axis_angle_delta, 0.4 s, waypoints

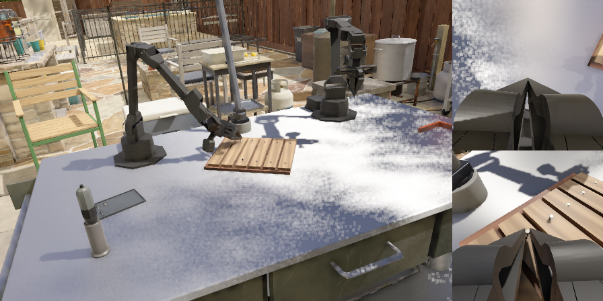R 170 -78 39, -18 73 -66, 96 28 4, 6. L 327 352 188, 8 -4 -100, -42 -91 0, 0. Camera 1384 -551 574, -86 29 -41, 35 93 -8

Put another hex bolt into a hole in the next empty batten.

right position: 0.0 -0.3 0.1; rotation: -0.97 -0.20 0.13 1.0; gripper: 0.2
left position: 0.0 0.0 0.0; rotation: 0.18 0.56 -0.81 0.1
